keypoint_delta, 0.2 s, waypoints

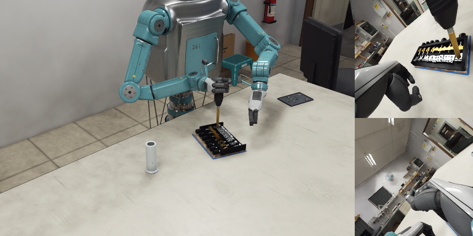R 225 608 1369, 94 -11 -31, -32 -8 -94, 0, tips 37 64 102, 19 34 73, 5 33 72. L 304 769 1357, 0 100 0, 21 0 98, 3, tips 18 -34 107, 18 -60 108, 6 -43 74. Base. Camera 823, 0 48 88, 100 0 0

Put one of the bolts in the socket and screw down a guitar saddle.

R500500500500500500500500500t498502499i503510484m500511486 L500500500499500497501500505t500500500i500501500m500500500
